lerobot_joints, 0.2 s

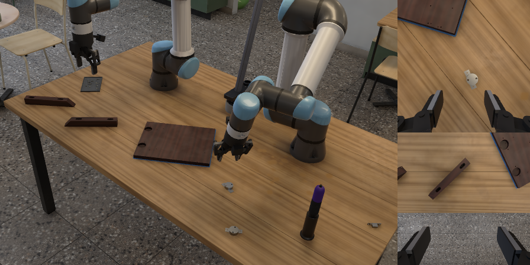R joints -5 3 90 94 90 -5, 584 -328 1084, 0 0 -100, 0 100 0, 85. L joints -10 -1 118 105 76 38, 479 301 923, -15 -26 -95, -77 64 -5, 56. Camera 1465 943 1866, -63 -50 -59, -64 77 4
{"right_j1.pos": -4.7, "right_j2.pos": 3.1, "right_j3.pos": 90.3, "right_j4.pos": 93.5, "right_j5.pos": 89.9, "right_j6.pos": -4.7, "right_grip.pos": 100, "left_j1.pos": -10.2, "left_j2.pos": -1.3, "left_j3.pos": 118.0, "left_j4.pos": 105.3, "left_j5.pos": 76.4, "left_j6.pos": 38.3, "left_grip.pos": 66}

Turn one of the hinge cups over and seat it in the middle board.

{"right_j1.pos": -4.6, "right_j2.pos": 3.2, "right_j3.pos": 90.2, "right_j4.pos": 93.5, "right_j5.pos": 90.0, "right_j6.pos": -4.6, "right_grip.pos": 100, "left_j1.pos": -15.8, "left_j2.pos": 0.5, "left_j3.pos": 123.9, "left_j4.pos": 110.8, "left_j5.pos": 72.3, "left_j6.pos": 46.9, "left_grip.pos": 58}
